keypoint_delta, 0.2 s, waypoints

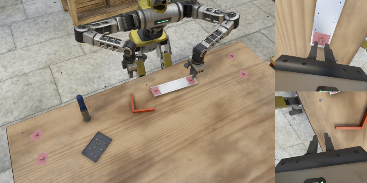R -40 994 876, 0 100 0, 36 0 -93, 22. L 355 1050 923, 0 100 0, -36 0 93, 22. Base. Camera 1876, 0 80 60, 100 0 0

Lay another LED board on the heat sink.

L505500501499500500501500500 B500500500
